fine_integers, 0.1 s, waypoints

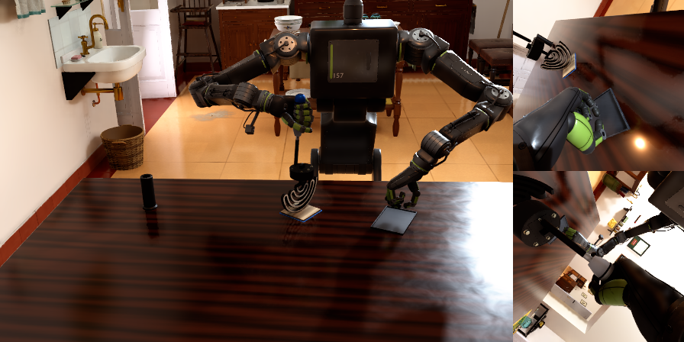R 460 -136 296, 81 56 -15, -58 80 -17, 0, tips 35 64 102, 20 37 69, 5 35 69, -9 32 64, -22 31 61. L 444 141 27, 21 9 -97, 26 95 14, 0, tips 17 -36 106, 19 -58 108, 6 -44 74, -10 -40 66, -22 -39 59. Base. Camera 1986 -103 828, -91 -11 -40, -11 99 -4
46021,-13614,29564,-6592,16036,3157,0,3492,6358,10247,1988,3689,6852,544,3513,6870,-863,3155,6405,-2168,3062,6118,44447,14052,2697,4115,29113,1743,0,1722,-3643,10618,1873,-5784,10800,643,-4363,7437,-993,-4004,6570,-2153,-3943,5907,0,0,0

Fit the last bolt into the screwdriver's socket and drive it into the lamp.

45769,-14474,29964,-6202,15795,3513,0,3414,6503,10185,1991,4481,5660,466,4609,5882,-1007,4130,5461,-2150,3968,4820,44457,14079,2678,4112,29114,1724,14,1729,-3650,10618,1853,-5734,10748,637,-4369,7454,-994,-3995,6568,-2141,-3944,5914,-33,-51,-4
